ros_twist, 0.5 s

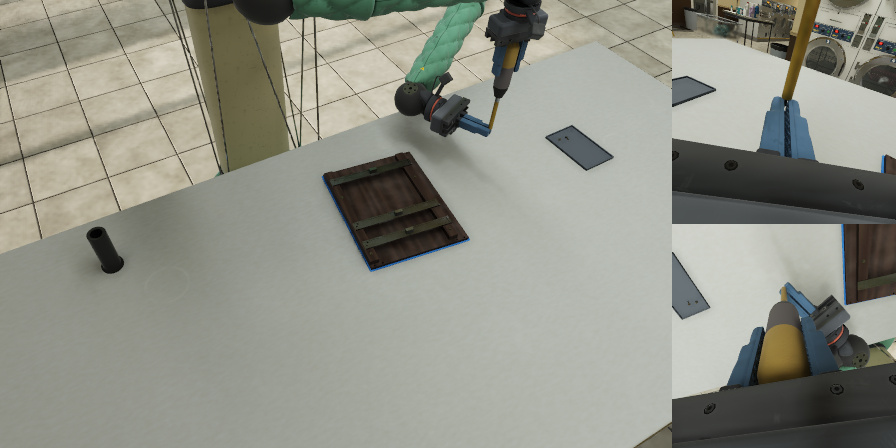R 705 336 293, 0 1 -100, -13 -99 0, 35. L 695 333 114, 91 42 0, 42 -91 0, 2. Base. Camera 1433 -460 966, -58 30 -76, 47 88 -1

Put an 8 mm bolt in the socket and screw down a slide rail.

right_twist: {linear: {x: 0.000, y: 0.000, z: 0.001}, angular: {x: 0.00, y: 0.00, z: 0.00}}
right_gripper: {position: 0.025}
left_twist: {linear: {x: 0.000, y: 0.000, z: -0.001}, angular: {x: 0.00, y: 0.01, z: 0.00}}
left_gripper: {position: 0.013}
cmd_vel: {linear: {x: 0.000, y: 0.000}, angular: {z: 0.000}}
